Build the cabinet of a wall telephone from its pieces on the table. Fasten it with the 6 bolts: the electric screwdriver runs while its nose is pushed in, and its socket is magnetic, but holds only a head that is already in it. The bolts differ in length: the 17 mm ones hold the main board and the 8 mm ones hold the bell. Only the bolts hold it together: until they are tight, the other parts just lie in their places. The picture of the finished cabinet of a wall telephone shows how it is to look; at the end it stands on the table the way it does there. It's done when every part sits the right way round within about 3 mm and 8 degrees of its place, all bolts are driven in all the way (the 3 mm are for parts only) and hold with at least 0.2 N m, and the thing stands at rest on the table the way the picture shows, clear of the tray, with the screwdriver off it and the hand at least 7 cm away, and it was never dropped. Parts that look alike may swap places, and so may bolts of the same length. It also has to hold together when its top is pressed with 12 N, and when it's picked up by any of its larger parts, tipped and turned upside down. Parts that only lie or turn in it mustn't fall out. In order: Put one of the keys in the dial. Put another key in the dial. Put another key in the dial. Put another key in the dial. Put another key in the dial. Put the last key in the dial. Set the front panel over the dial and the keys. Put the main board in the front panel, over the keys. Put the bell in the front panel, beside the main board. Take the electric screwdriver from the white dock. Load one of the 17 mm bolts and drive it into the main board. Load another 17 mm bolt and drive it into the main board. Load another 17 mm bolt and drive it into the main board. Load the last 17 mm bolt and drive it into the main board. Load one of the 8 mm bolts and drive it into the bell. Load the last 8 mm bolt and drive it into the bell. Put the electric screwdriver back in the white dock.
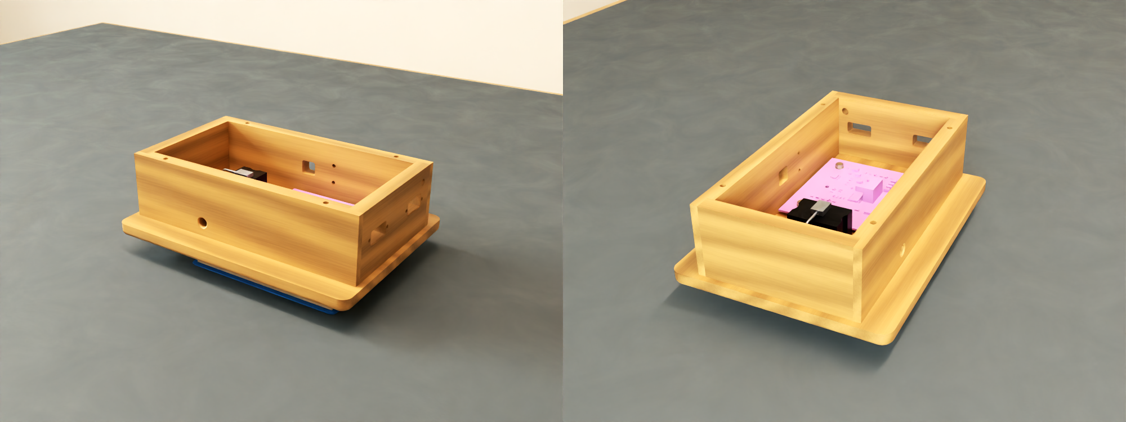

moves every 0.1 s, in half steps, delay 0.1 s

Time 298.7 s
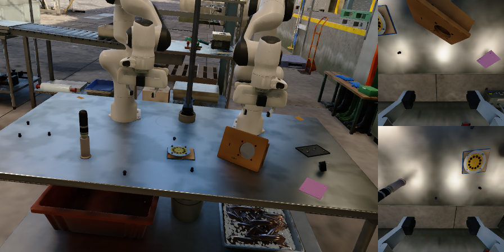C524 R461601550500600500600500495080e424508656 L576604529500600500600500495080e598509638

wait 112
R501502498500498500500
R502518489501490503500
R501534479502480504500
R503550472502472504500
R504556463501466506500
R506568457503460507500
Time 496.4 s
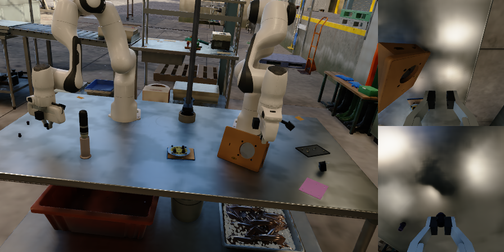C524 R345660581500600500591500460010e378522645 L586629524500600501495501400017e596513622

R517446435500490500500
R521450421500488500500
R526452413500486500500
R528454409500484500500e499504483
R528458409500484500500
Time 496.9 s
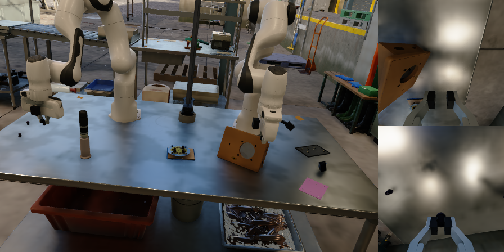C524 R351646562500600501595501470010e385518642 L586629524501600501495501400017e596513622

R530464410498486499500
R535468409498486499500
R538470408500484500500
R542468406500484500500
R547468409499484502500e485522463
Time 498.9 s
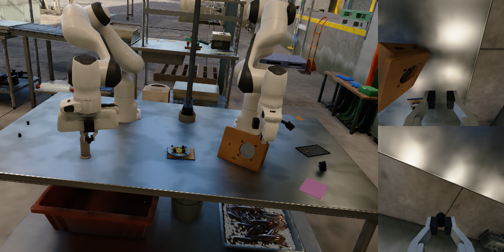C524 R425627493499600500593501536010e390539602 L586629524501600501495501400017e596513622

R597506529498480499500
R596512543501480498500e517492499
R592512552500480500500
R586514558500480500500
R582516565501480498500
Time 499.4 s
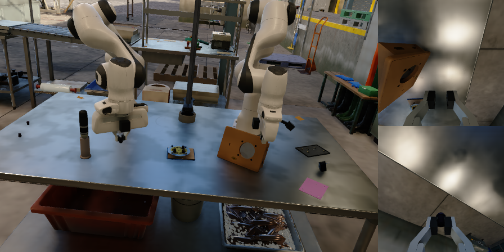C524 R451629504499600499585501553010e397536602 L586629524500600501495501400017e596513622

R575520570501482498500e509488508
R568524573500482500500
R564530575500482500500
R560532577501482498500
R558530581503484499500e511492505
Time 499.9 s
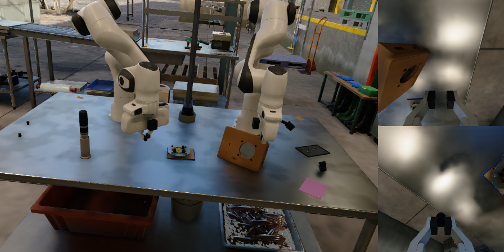C524 R471636523499600499574501567010e401532604 L586629524500600501495501400017e596513622

R557532582501484498500
R553536582500484500500
R549540580500484500500
R549540580500484500500e518504490
R547544580501484498500
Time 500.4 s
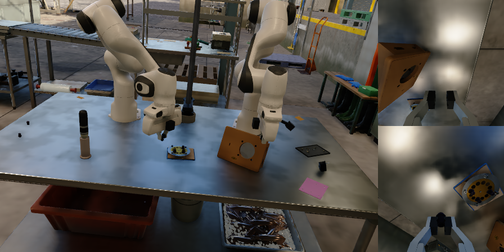C524 R485645545499600499563501577010e406530605 L586629524500600501495501400017e596513622

R545546579501486498500
R539550574500488500500
R531550564500488500500
R523544550501490498500
R519538538500494500500
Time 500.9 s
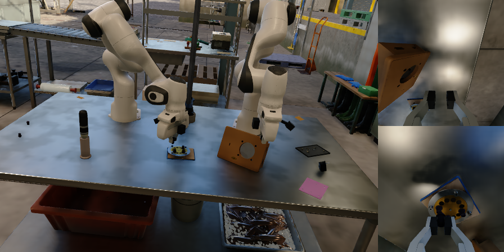C524 R496658564499600499553501585010e413532601 L586629524501600501495501400017e596513622

R511528523500496500500
R504520512
R501510503
hold
R500500500
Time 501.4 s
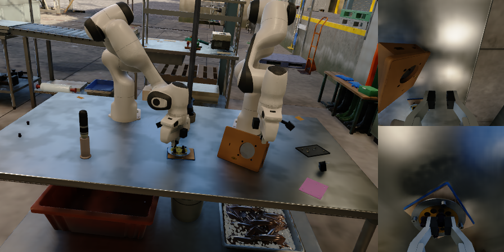C524 R498664569500600499551501586010e417536597 L586629524501600501495501400017e596513622

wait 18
R500504500
R498508499502498501500
R498510499
R500508500500500500500e495508492
R502504501498504499500
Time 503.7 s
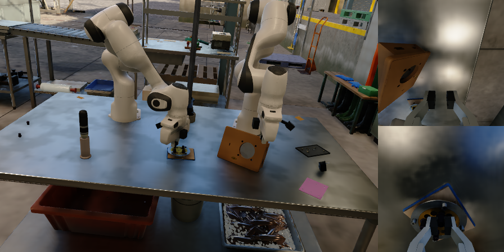C524 R498666569499600500550500586010e417537596 L586629524501600501495501400017e596513622

R500502500500510500500
R500502500500512500500
R498504499500514500500
R498504499500514500500
R498506499500514500500
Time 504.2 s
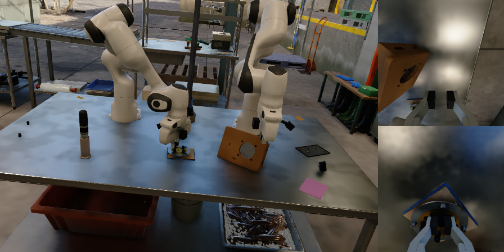C524 R498666569500600500558500582010e417537596 L586629524500600501495501400017e596513622

R498506499500514500500
R498508499500514500500
R497510498500510500500
R497512498
R500500500500500500500
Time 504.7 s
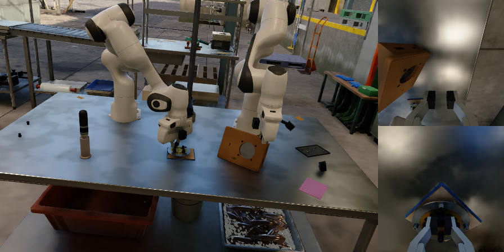C524 R498666569500600500567500574010e418536597 L586629524500600501495501400017e596513622

R498500499
hold
hold
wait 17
R498500499501494503500
R498500499501484503500
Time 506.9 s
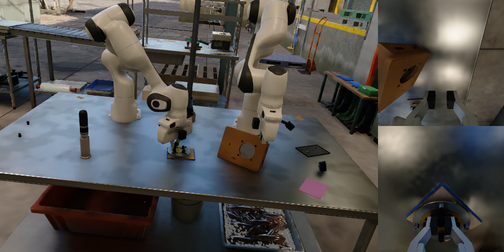C524 R498666569500600500567500574010e418536597 L586629524500600501495501400017e596513622

R500498500500476500500
R502496501500474500500
R502498501500480500500
R500502500
R500506500500502500500
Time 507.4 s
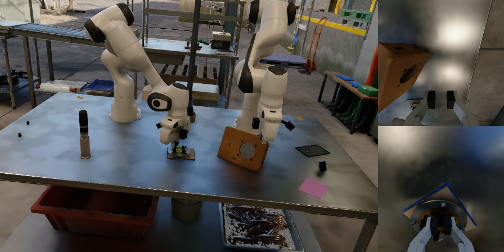C524 R498666569499600500552501586010e417537596 L586629524500600501495501400017e596513622

R500506500500508500500
R500500500500500500500
hold
hold
hold
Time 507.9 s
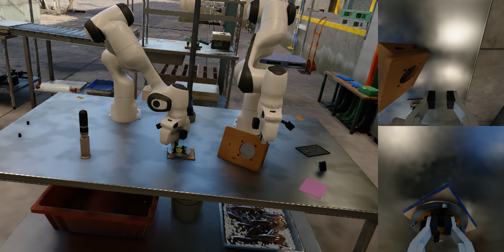C524 R498666569499600500552501585010e417537596 L586629524500600501495501400017e596513622

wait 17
R500500500500508500500
R499500502500520500500
R501500503500524500500
R502500501499524497500
R501502498
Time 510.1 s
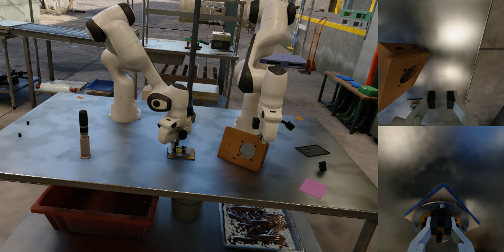C524 R498666569499600500563500577010e418536597 L586629524500600501495501400017e596513622

R499504497500504500500
R500504500500494500500
R503502499500486500500
R501502498500484500500
R500502500500490500500
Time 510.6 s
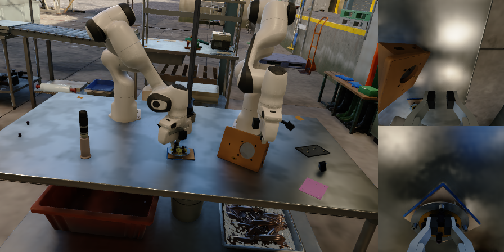C524 R498666569500600500562500579010e419536597 L586629524500600501495501400017e596513622

R502502501500498500500
R502500501500504500500
R501498503500512500500
R501498503500516500500
R499500502500518500500
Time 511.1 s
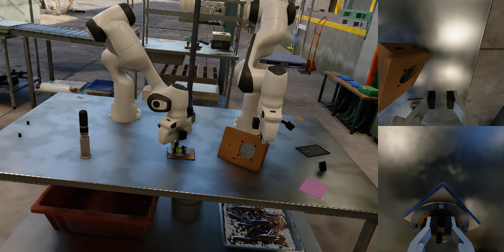C524 R498666569500600500565500576010e419536597 L586629524500600501495501400017e596513622

R499500502500518500500
R497500501500516500500
R497502501500510500500e495504497
R498502499502502501500
R498502499502494501500
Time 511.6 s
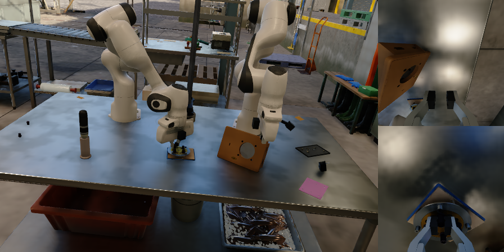C524 R498667569500600499574500567010e420536597 L586629524500600501495501400017e596513622

R498500499500488500500
R501500498500484500500
R501502498500488500500
hold
R500504500
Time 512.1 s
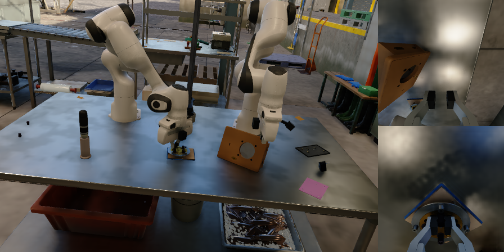C524 R498667569500600500567500575010e418537596 L586629524500600501495501400017e596513622

hold
R500504500
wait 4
R501500498500500500514
R501500498500502500507
hold
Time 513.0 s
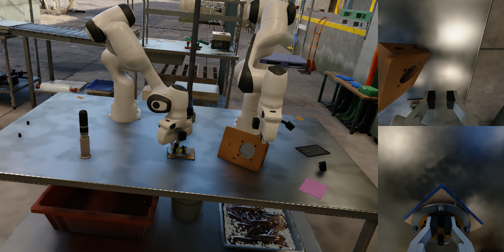C524 R498667569500600500567500574010e419537596 L586629524500600501495501400017e596513622

hold
hold
hold
hold
hold
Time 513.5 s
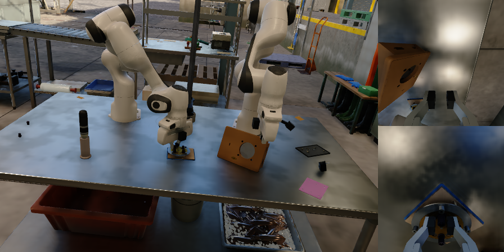C524 R498667569500600500567500574017e419537596 L586629524500600501495501400017e596513622

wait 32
R500490500
R500476500
R493462496
R486452489500504500500
R478440482503506499500
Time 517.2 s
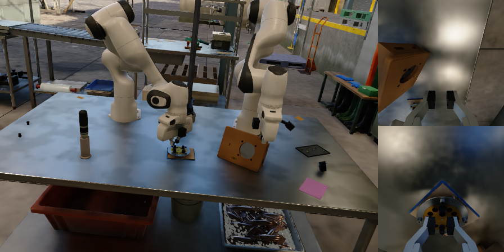C524 R497661568500600500568500574017e417534599 L586629524500600501495501400017e596513622

R470428477503508499500
R458420472503510499500e460458557
R452418468503512499500
R443422463504514500500
R440426463504514500500e459476555
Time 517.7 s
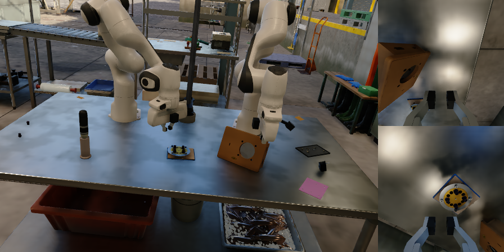C524 R487641561501600501574498567017e409522614 L586629524500600501495501400017e596513622

R436430463504514500500
R432434462504516500500
R425438461504516500500
R419442460504516500500
R412448464504516500500
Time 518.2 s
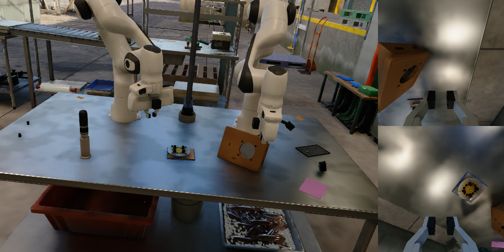C524 R469623551502600504582496556017e397518627 L586629524500600501495501400017e596513622

R407454468504516500505
R401460470504516500500
R399464473504516500513
R399472480504516500500
R399480485504516500500
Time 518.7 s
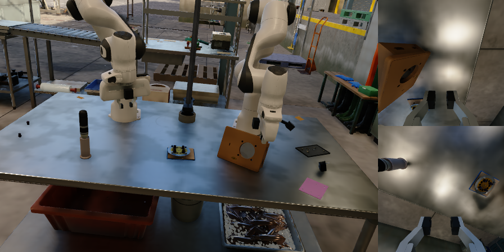C524 R443612544503600507590494544030e385520637 L586629524500600501495501400017e596513622

R395484487504516500500
R393486490503516502500
R392490497503516502500
R392494504503516502500
R395498510504516500500
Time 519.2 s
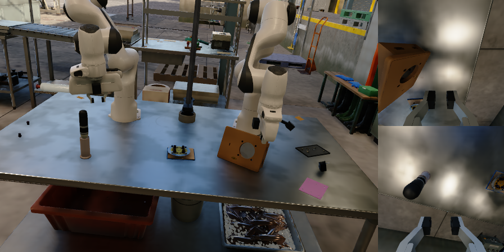C524 R414608542504599509595493530030e377522645 L586629524500600501495501400017e596513622

R397500514504516500500
R399504520503516502500
R399508522503518502500
R402512526506518501500
R403514532506518501500
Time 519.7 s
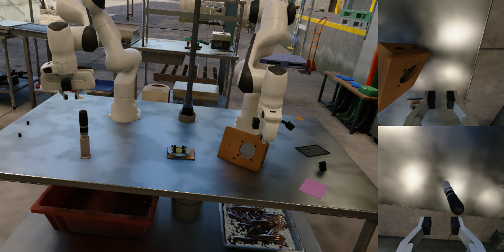C524 R387609547506599512599493514030e372524655 L586629524500600501495501400017e596513622

R404520537503518502500
R405526543503518502500
R408532542505518503500
R410534536505520503500e490508513
R412542528505518503500
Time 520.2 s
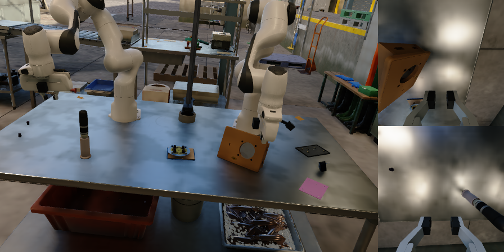C524 R361616557507599516600494497030e370526662 L586629524500600501495501400017e596513622

R415550520506518501500
R417556512505516503500
R418562508503516502500e466532479
R421568503503516502500
R426572499502514504500
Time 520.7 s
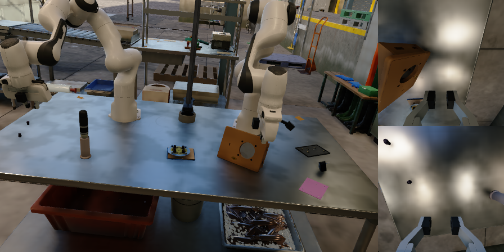C524 R338631562509598519598495480030e364531659 L586629524501600501495501400017e596513622

R429572494504512505500e460550470
R430574492502512504500
R433578491502512504500
R436580493502512504500
R442576495502510504500e467560473
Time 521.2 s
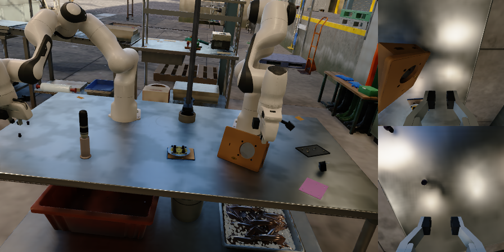C524 R318651561510597521595498468030e353545651 L586629524501600501495501400017e596513622

R448566494502508504500
R459554491501506503500
R469542490501504503500
R482524496
R496506495
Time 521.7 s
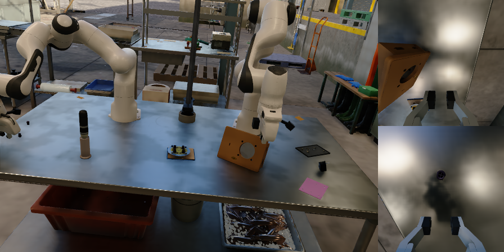C524 R307666560510597523592500461030e347559644 L586629524501600501495501400017e596513622

hold
hold
hold
hold
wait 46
R503498507497488498500
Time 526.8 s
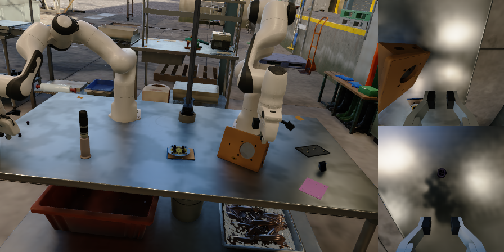C524 R306666559509597523592500462030e346559643 L586629524500600501495501400017e596513622

R506498513492474498500
R507496523488464497500e497490543
R511496528486454496494
R510496534483444497500
R514496534483438497500e503488560
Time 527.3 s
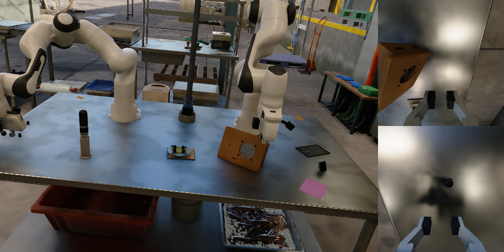C524 R308666564506598517599496487029e346557651 L586629524500600501495501400017e596513622

R516498538483438497500
R518498535484438499500
R513500532486446501500e505496553
R508504526488458500500
R505510519493470500500
